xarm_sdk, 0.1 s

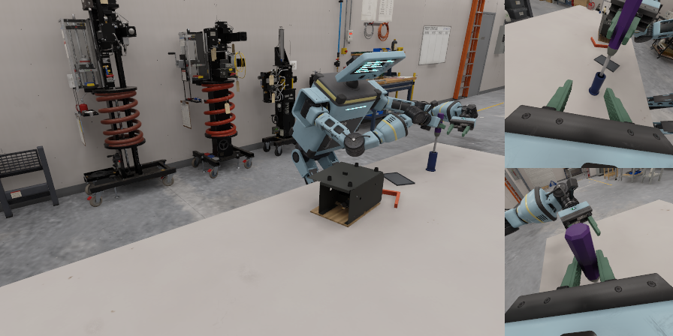R 555 187 240, 16 91 -38, 99 -17 0, 27. L 577 325 184, 16 -90 -40, -99 -17 0, 60. Base. Camera 1351 -1454 624, -79 50 -35, 54 84 -4
right.set_servo_cartesian([555.1, 186.7, 239.5, -180.0, -67.9, 80.2])
right.set_gripper_position(211)
left.set_servo_cartesian([576.9, 324.9, 183.5, -179.9, -66.5, -80.2])
left.set_gripper_position(462)
base.move(0.0, 0.0, 0.0)

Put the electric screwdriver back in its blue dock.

right.set_servo_cartesian([554.5, 186.8, 235.5, -180.1, -68.0, 80.2])
right.set_gripper_position(0)
left.set_servo_cartesian([576.7, 324.8, 183.7, -179.9, -66.5, -80.2])
base.move(0.0, -0.2, 0.0)
